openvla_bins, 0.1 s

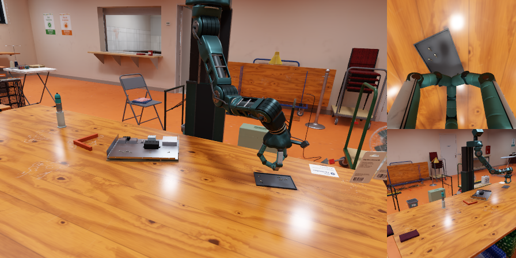R 297 146 904, -5 94 34, -86 13 -49, 0, tips 0 -8 136, 7 4 136, -7 4 136. Base. Camera 494, 5 -94 -34

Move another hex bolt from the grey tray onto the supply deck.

127 127 128 127 128 128 0 128 128 128 128 128 128 128 128 128 128 128 128
